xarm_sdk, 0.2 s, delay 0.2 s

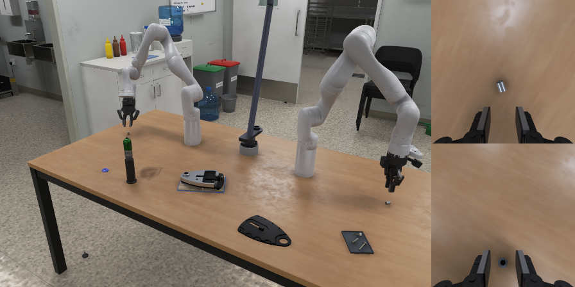R 170 -721 75, 49 29 -82, 50 -87 0, 28. L 137 708 97, 0 0 -100, 87 49 0, 28. Camera 1561 783 844, -77 -49 -42, -54 84 0
right.set_servo_cartesian([170.2, -720.9, 74.8, -180.0, -34.8, 30.0])
right.set_gripper_position(279)
left.set_servo_cartesian([137.0, 708.5, 97.1, -180.0, 0.1, 119.5])
left.set_gripper_position(279)

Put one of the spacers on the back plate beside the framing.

right.set_servo_cartesian([170.2, -720.8, 75.0, -180.0, -34.7, 30.0])
left.set_servo_cartesian([132.0, 712.2, 86.1, -179.9, 0.1, 120.1])
left.set_gripper_position(274)
